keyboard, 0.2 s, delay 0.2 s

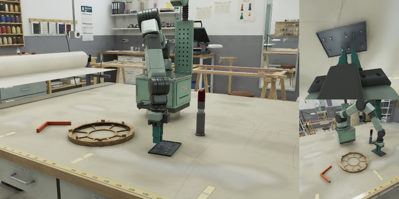R 32 425 1164, -1 100 0, -41 0 -91, 16. Camera 465, 0 22 98, 100 0 0

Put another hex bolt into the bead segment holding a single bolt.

-
